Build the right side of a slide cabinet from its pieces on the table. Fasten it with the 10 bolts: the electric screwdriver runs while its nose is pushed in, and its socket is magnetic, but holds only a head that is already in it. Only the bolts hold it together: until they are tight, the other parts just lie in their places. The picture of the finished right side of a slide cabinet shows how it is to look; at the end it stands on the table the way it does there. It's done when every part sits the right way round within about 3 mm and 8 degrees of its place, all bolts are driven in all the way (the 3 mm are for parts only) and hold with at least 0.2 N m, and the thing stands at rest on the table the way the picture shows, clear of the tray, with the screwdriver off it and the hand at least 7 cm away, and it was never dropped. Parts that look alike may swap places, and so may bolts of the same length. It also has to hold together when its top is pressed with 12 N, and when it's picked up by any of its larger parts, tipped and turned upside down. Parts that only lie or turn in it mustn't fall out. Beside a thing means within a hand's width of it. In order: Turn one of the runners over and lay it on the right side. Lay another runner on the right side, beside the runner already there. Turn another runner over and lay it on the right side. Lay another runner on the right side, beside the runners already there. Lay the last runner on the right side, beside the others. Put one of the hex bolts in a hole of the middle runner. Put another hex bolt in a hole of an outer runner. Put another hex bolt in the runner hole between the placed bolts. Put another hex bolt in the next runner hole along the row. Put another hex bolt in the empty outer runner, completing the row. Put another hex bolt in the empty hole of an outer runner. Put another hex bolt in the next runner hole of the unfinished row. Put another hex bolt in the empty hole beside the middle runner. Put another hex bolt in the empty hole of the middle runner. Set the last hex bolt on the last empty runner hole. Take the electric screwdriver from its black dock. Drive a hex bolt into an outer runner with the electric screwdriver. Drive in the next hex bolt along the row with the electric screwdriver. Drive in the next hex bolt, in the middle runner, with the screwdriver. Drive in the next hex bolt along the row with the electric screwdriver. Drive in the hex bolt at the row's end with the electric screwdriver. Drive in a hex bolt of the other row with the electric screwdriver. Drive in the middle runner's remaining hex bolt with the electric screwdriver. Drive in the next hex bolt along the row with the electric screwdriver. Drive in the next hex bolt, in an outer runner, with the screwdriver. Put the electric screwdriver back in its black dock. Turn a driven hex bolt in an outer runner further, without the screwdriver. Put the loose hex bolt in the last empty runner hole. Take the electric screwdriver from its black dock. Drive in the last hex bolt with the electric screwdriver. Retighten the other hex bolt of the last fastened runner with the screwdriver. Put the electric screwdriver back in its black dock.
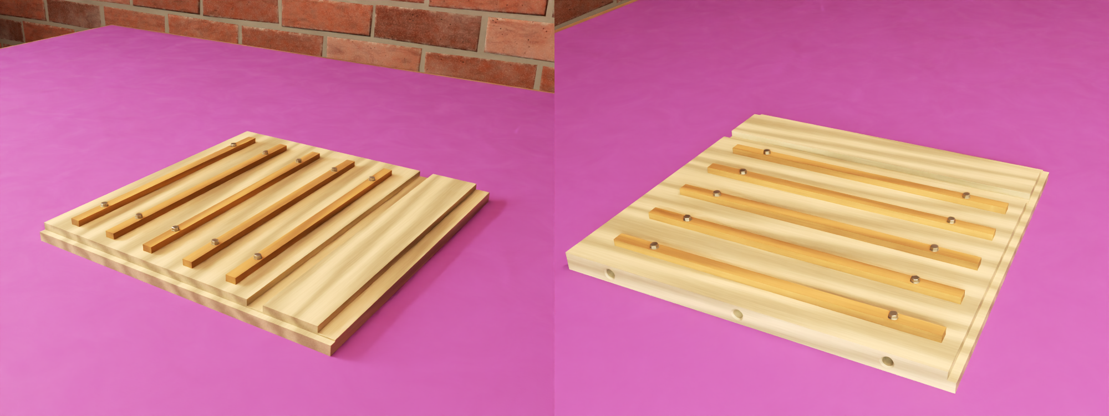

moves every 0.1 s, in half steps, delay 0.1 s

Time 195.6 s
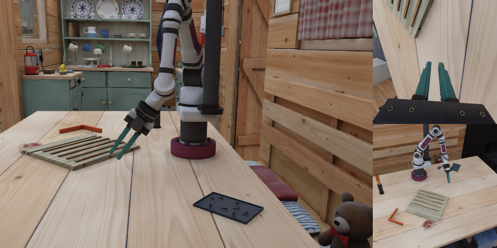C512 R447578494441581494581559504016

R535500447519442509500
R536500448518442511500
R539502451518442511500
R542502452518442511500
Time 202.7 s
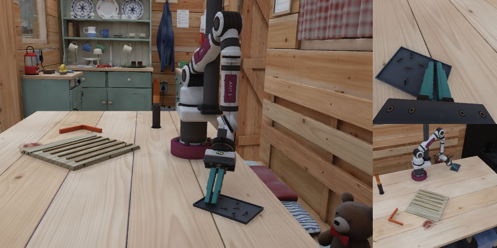C512 R516591446477564427405500530006

R463482506499528483500
R451484509496540477500
R440486512495548474500
R437490516496550471500
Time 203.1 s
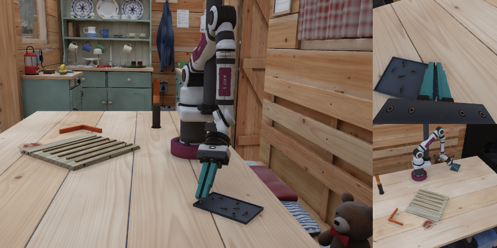C512 R509588447472566431412512547006

R433490517493552470500
R434490519492554473500
R437492522492554473500
R441490525490554474500
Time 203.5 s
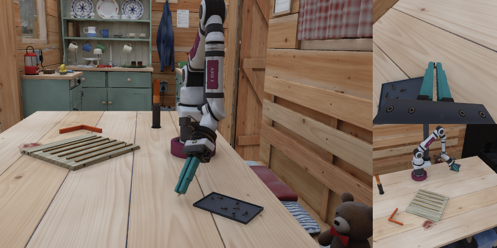C512 R495586450462570440439531573006

R442490527491556476500
R442492527489556476500
R443494528487556477500
R444494532488556479500
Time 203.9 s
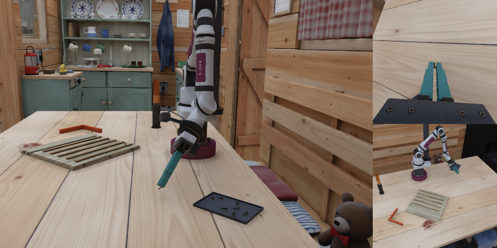C512 R483584456455574451479545587006

R447494533489556481500
R449492532487556482500
R450492534485556482500
R450494536485556482500
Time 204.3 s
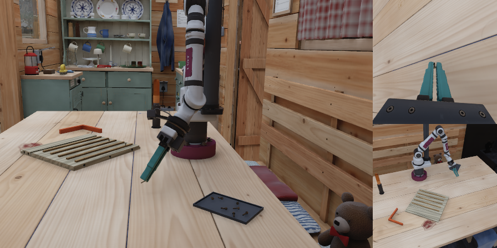C512 R471582463449578463521553582006

R453494537486556484500
R453492537484558485500
R454492539485558487500
R455494540486558489500
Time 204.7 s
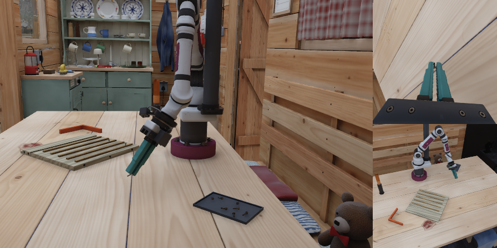C512 R460581471446581477561556556006

R457494541484558490500
R460494542484558490500
R461494544485558491500
R461494544486558493500
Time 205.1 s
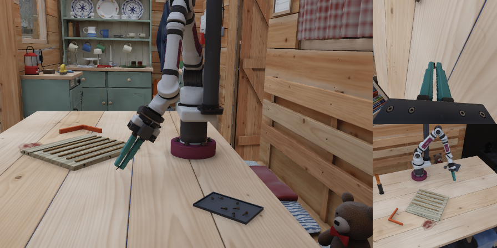C512 R452580479446584488580555524006

R463494545484558494500
R464496547484558494500
R467496548485558496500
R469498547486558498500
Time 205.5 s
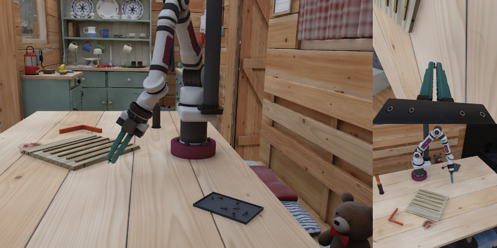C512 R445579489449586501585550483006

R471498546487558500500
R472500546487560500500
R475498547487560500500
R478498548487558501500
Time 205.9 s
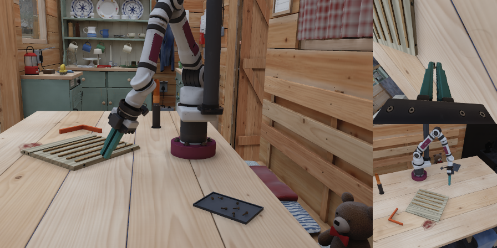C512 R439578499453588512569545444006

R479498549488558503500
R479498549488560503500
R479498549488560503500
R481498550489560505500
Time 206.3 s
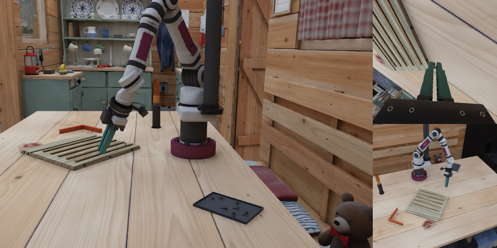C512 R434578509460589523539539416006

R484500551490558507500
R488500551493558508500
R488498551493560508500
R490498551493560508500
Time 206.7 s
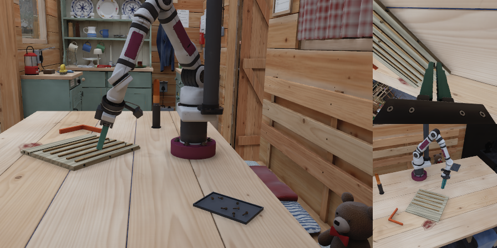C512 R431578519468590531498532405006

R492500550493560508500
R495500551495560509500
R495500551496558511500
R497502552496558511500
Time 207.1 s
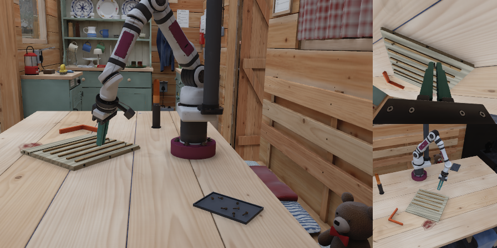C512 R429578530479590538456526414006

R499502551497560512500
R499502551499560512500
R500500548501558511500
R503500549501558511500
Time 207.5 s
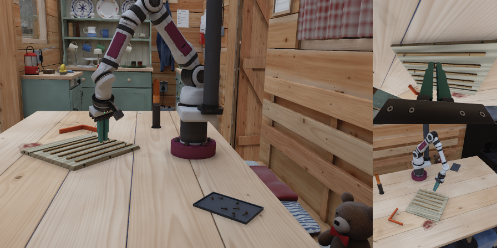C512 R429579540489590542422519440006

R506502548501558513500
R508504547504560514500
R508504547504560514500
R508502547504558514500
